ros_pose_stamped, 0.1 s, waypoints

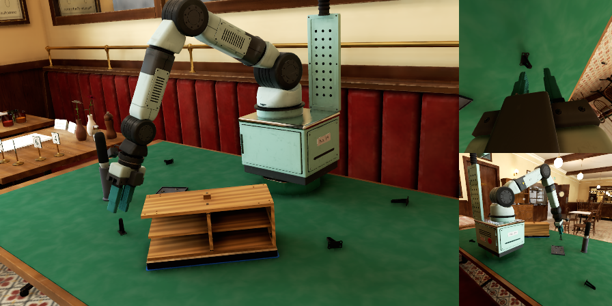R 544 -193 79, 35 -16 -92, 93 18 32, 32. Camera 1178 846 573, -69 -66 -30, -67 74 -8
pose: {position: {x: 0.5441, y: -0.1929, z: 0.0787}, orientation: {x: 0.638, y: 0.745, z: 0.054, w: 0.186}}
gripper: {position: 0.0324}

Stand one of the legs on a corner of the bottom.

pose: {position: {x: 0.5418, y: -0.1921, z: 0.0763}, orientation: {x: 0.722, y: 0.685, z: 0.035, w: 0.096}}
